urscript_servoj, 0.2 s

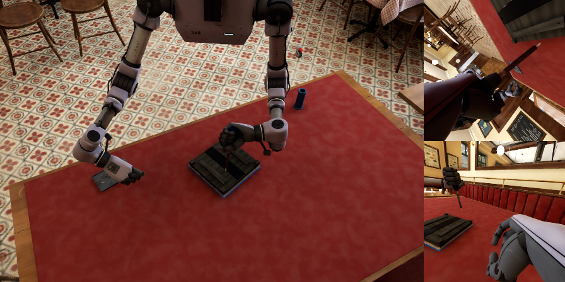R joints 17 23 78 78 -90 -45, 468 -252 133, -30 45 -84, 61 77 20, 4, tips 15 33 108, 22 60 109, 5 43 74, -11 40 66, -27 38 59. L joints -6 7 96 -90 79 -13, 418 52 270, 71 -70 6, 66 69 28, 0, tips 35 -63 104, 21 -37 68, 5 -37 68, -11 -32 65, -25 -30 62. Torso joints 546. Base. Camera 1161 96 1205, -63 -6 -77, -9 100 0
servoj([0.2985, 0.3964, 1.3651, 1.3649, -1.5726, -0.7920]) # right
rq_move(244) # right
set_thumb([0.015, 0.033, 0.108]) # right
set_index([0.022, 0.060, 0.109]) # right
set_middle([0.005, 0.043, 0.074]) # right
set_ring([-0.011, 0.040, 0.066]) # right
set_little([-0.027, 0.038, 0.059]) # right
servoj([-0.0979, 0.1302, 1.6821, -1.5748, 1.3872, -0.2301]) # left
rq_move(255) # left
set_thumb([0.035, -0.063, 0.104]) # left
set_index([0.021, -0.037, 0.068]) # left
set_middle([0.005, -0.037, 0.068]) # left
set_ring([-0.011, -0.032, 0.065]) # left
set_little([-0.025, -0.030, 0.062]) # left
set_torso([0.546])
set_base([0.000, 0.000, 0.0000])

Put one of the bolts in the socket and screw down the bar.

servoj([0.3228, 0.4328, 1.3154, 1.2711, -1.6518, -1.0416]) # right
rq_move(242) # right
set_thumb([0.016, 0.033, 0.108]) # right
servoj([-0.1368, 0.1815, 1.6889, -1.5733, 1.3499, -0.1374]) # left
set_thumb([0.035, -0.065, 0.102]) # left
set_index([0.022, -0.045, 0.059]) # left
set_middle([0.005, -0.045, 0.056]) # left
set_ring([-0.012, -0.040, 0.051]) # left
set_little([-0.027, -0.040, 0.045]) # left
